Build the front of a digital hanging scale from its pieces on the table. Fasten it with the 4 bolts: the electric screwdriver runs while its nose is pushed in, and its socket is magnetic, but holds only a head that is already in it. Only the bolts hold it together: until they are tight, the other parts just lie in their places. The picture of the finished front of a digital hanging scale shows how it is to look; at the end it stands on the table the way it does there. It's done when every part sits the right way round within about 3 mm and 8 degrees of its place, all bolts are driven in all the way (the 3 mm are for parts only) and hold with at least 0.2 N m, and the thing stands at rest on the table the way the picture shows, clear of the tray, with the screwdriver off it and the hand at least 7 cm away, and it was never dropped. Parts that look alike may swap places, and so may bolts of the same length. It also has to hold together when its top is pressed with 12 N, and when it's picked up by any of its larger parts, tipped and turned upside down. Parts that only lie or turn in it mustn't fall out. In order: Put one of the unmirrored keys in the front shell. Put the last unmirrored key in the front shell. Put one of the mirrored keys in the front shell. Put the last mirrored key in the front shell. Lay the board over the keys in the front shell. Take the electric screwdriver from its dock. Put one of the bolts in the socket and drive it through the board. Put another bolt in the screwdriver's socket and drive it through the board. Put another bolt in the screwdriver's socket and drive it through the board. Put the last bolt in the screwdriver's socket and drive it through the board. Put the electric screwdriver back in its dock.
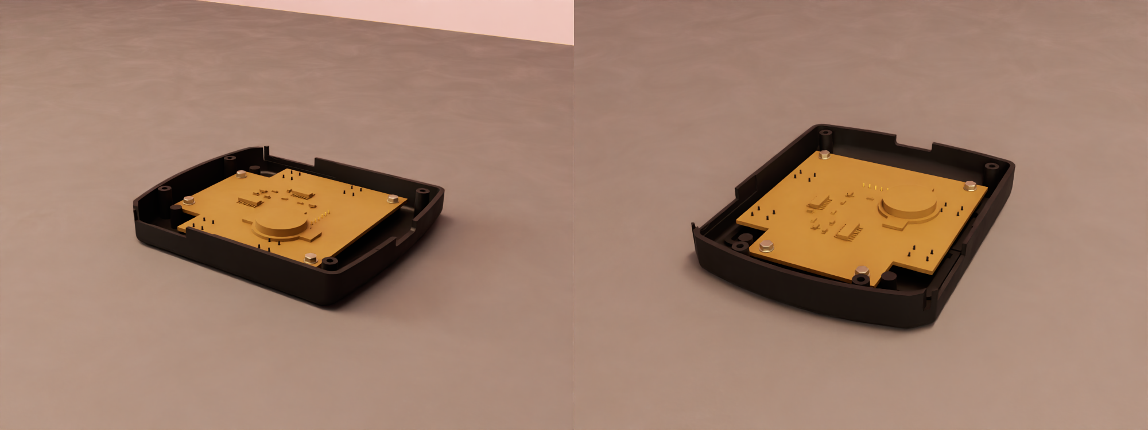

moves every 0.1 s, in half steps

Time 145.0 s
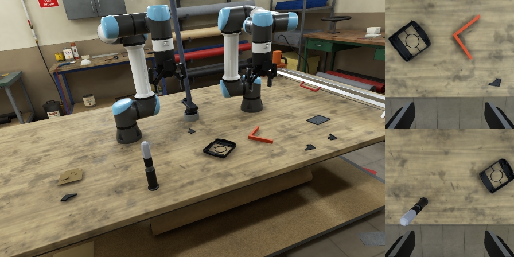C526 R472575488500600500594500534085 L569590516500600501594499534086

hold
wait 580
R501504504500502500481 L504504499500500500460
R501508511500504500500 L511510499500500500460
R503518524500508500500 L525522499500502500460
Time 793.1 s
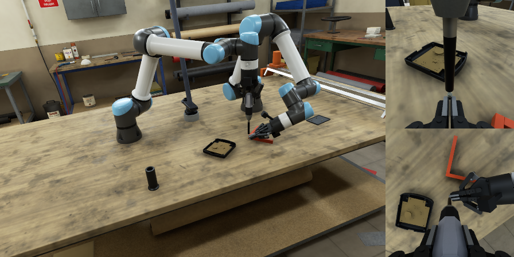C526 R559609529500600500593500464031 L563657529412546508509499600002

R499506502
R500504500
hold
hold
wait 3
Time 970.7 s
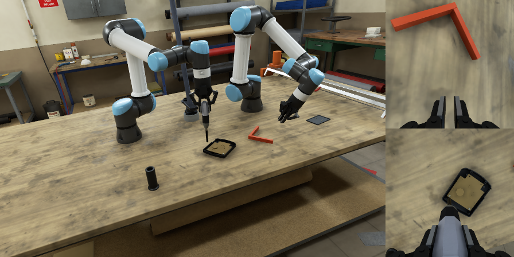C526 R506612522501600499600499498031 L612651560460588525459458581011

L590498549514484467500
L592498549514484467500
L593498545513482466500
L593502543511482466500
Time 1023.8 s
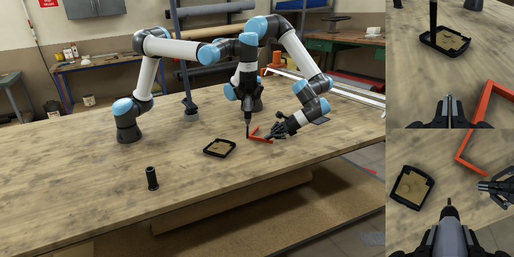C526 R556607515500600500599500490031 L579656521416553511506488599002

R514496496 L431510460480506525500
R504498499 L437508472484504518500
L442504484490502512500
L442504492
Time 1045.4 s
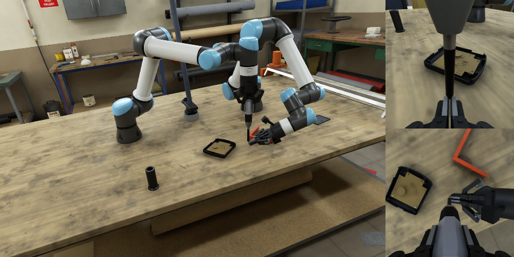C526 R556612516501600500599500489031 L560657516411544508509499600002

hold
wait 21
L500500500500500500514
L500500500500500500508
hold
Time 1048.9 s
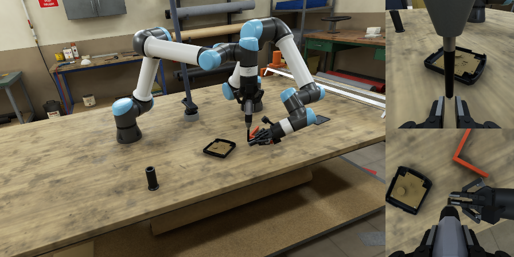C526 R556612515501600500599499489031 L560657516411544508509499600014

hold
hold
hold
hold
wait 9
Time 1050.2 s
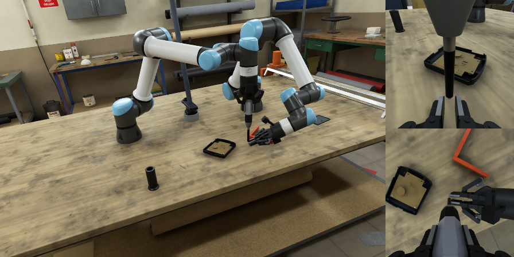C526 R556612515501600500599499489031 L560657516411544508509499600014

hold
hold
hold
hold
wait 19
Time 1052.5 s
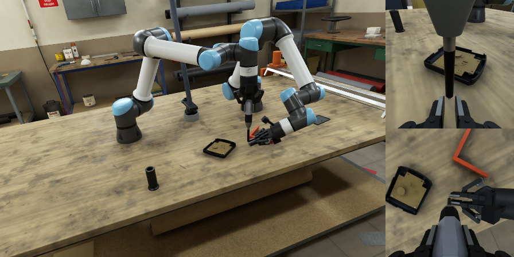C526 R556612515501600500599499489031 L560657516411544508509499600014

hold
hold
hold
hold
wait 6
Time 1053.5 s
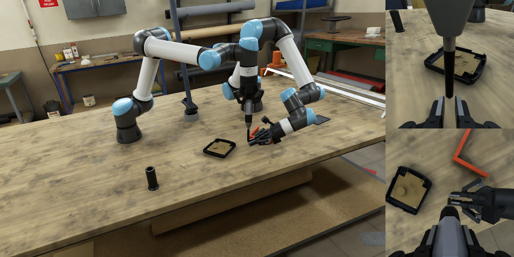C526 R556612515501600500599499489031 L560657516411544508509499600014

hold
hold
hold
hold
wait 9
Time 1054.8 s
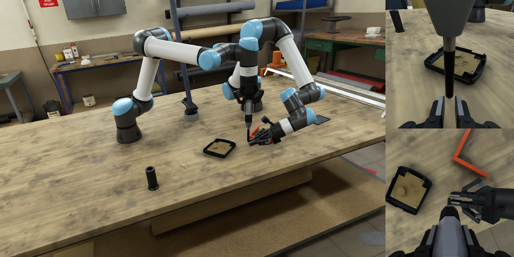C526 R556612515501600500599499489031 L560657516411544508509499600014

hold
hold
hold
hold
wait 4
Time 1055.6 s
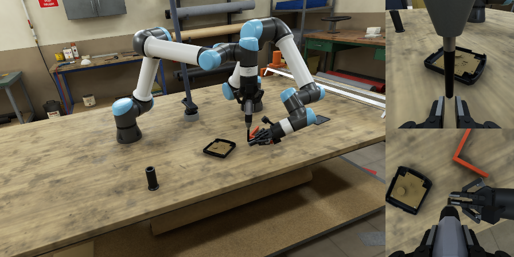C526 R556612515501600500599499489031 L560657516411544508509499600014

hold
hold
hold
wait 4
R493494502
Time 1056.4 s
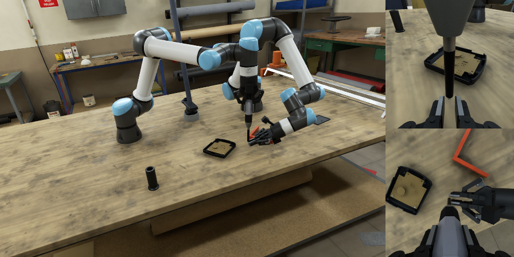C526 R556612516501600500599499489031 L560657516411544508509499600014

R482492503
R469488507
R458490514 L498500499500500500494
R449490530 L491500501
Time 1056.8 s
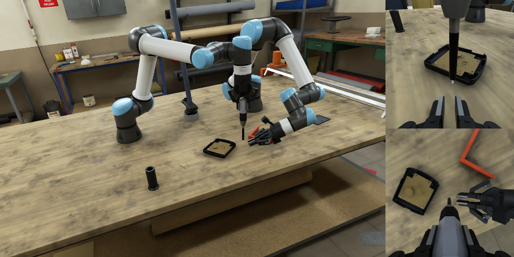C526 R549610518501600500599499489031 L559657516411544508509499600007

R442498547 L480500502
R434500557 L461496503501500498500
R429502560 L443494503499500496500
R430502558 L422492507500500494500
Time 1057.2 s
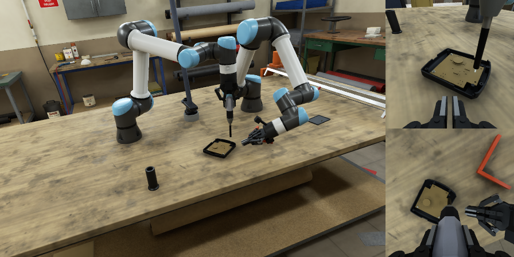C526 R536611529501600500599499488031 L552657516411546509509499600006

R436506551 L412494508500500494500
R452516540 L415496505500500494500
R468526528 L427500505
R483526514 L444508506499498497500
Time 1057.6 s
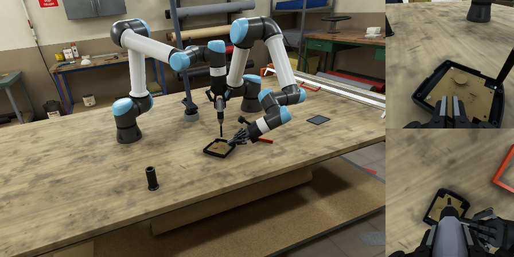C526 R525616538501600500599499489031 L533657518414550509510498600006

R492518504 L456516507
R498508499 L469516505
R500502500 L480514504
L489508501
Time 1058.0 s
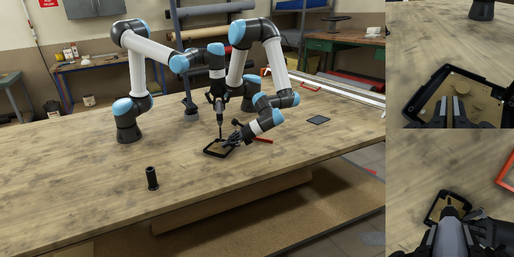C526 R525618538501600500599499489031 L526660519414550509509499600006

hold
hold
hold
hold
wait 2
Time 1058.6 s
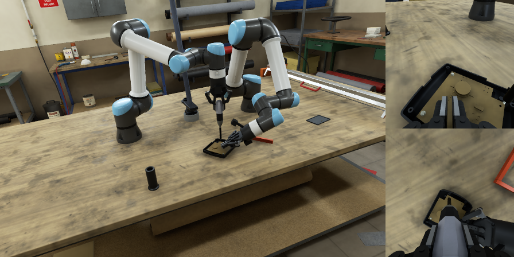C526 R525618538501600500599499489031 L526660518414550508509499600006

hold
hold
hold
hold
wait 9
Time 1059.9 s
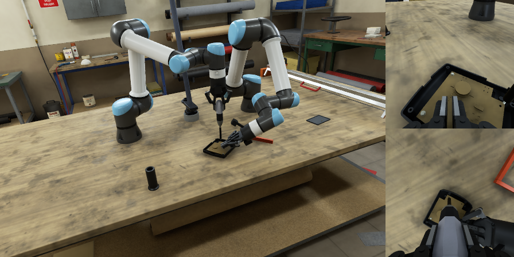C526 R525618538501600500599499489031 L526660518414550508509499600006

hold
hold
hold
hold
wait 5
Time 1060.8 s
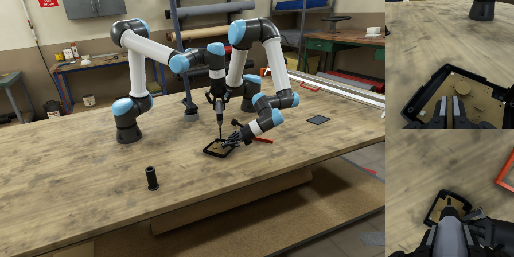C526 R525618538501600500599499489031 L526660518414550508509499600006

hold
hold
hold
hold
hold
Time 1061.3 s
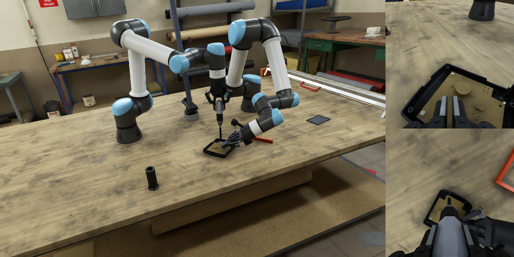C526 R525618538501600500599499489031 L526660518414550508509499600006

hold
hold
hold
hold
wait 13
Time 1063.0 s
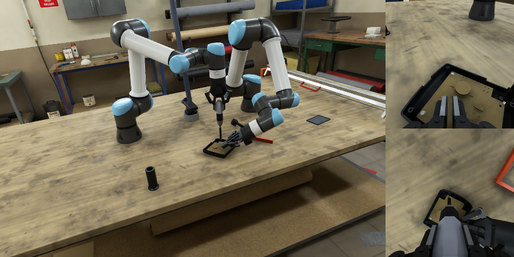C526 R525618538501600500599499489031 L526660518414550508509499600006

hold
hold
hold
hold
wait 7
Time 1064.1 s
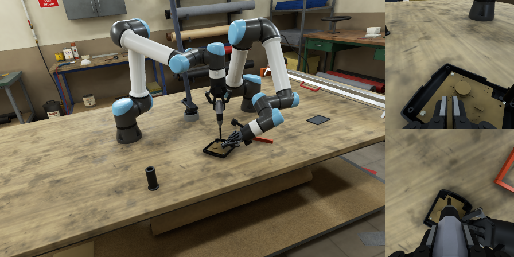C526 R525618538501600500599499489031 L526660518414550508509499600006

hold
hold
hold
hold
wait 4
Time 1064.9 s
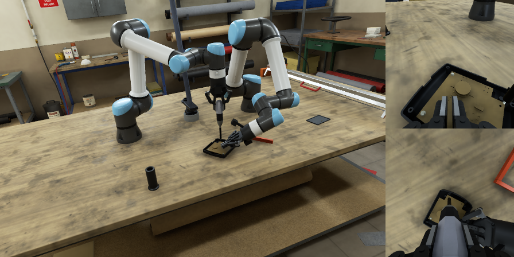C526 R525618538501600500599499489031 L526660518414550508509499600006

hold
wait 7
R499502502 L500502500
R497508501 L500506500
R497510501 L499508502
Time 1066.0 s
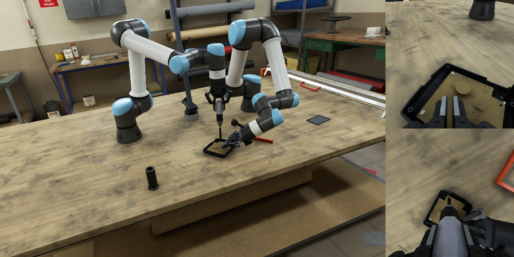C526 R524619538501600500599500489031 L526660518414550508509499600006

R500508500 L499508502
L500506500
hold
hold
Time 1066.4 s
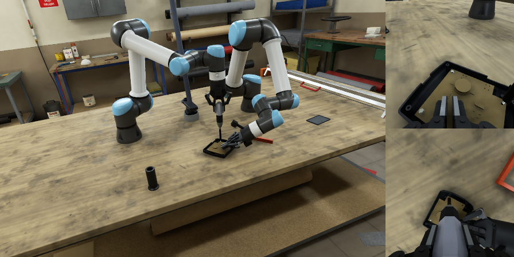C526 R524620538501600500599499489031 L526662519414550508509499600006

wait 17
R498500499
R496500499501500498500
R498502499
R499504502
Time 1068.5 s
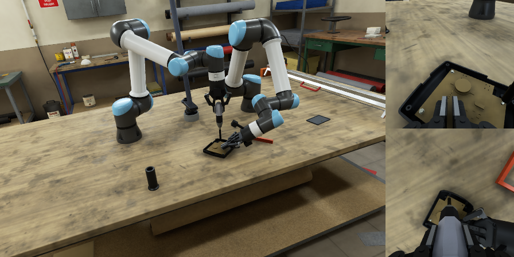C526 R524620538501600500599499488031 L526662519414550508509499600006

R499506502
hold
hold
R500502500
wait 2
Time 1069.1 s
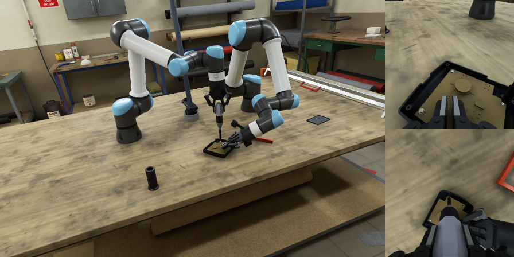C526 R524621538501600500599499489031 L526662519414550508509499600006

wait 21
R500500500
R500498500
R502496501
R504492501499500502500
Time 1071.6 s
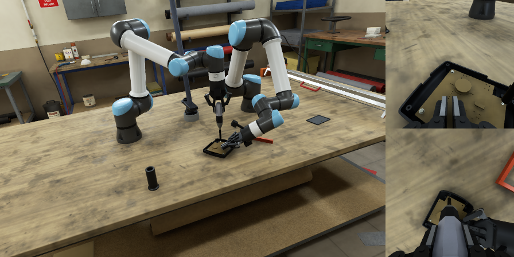C526 R524621538501600500599499489031 L526662519414550508509499600006

hold
hold
R500498500
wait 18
R501498503497500501500
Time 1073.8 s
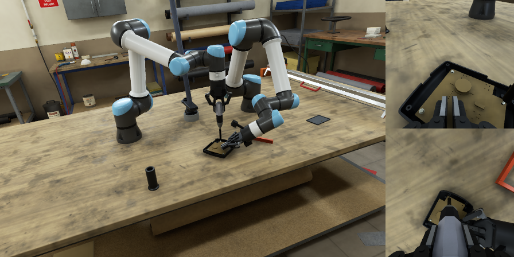C526 R524620538501600500599499488031 L526662519414550508509499600006

R501500503
hold
R500502500
R500504500
